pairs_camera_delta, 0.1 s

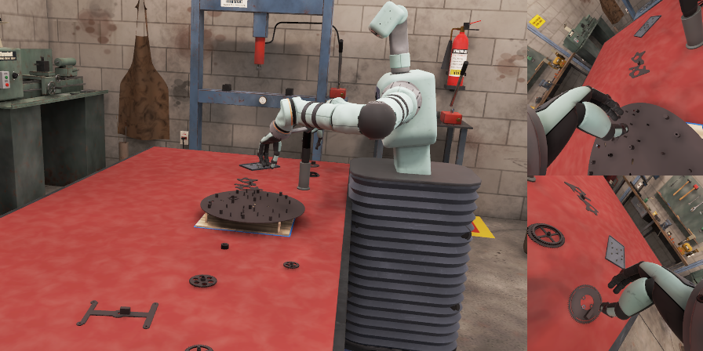R 214 -125 2225, -6 97 25, -97 0 -23, 26, tips 13 20 104, 20 59 106, 5 59 105. L 17 -35 1556, -6 97 26, 65 23 -72, 15, tips 13 -26 105, 20 -53 105, 5 -53 105. Base. Camera 501, 5 -97 -25

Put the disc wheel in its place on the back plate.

R: position x=+7 y=+23 z=+14 rotation rx=+0.3 ry=+3.4 rz=+0.7 grip=+1 thumb thumb_x=+0 thumb_y=+0 thumb_z=+0 index index_x=+0 index_y=+0 index_z=+0 middle middle_x=+0 middle_y=+0 middle_z=+0 | L: position x=+0 y=+0 z=+0 grip=+1 thumb thumb_x=+0 thumb_y=+1 thumb_z=+0 index index_x=+0 index_y=+0 index_z=+1 middle middle_x=+0 middle_y=+0 middle_z=+0 | base forward=+0 left=+0 turn_left=+0.0
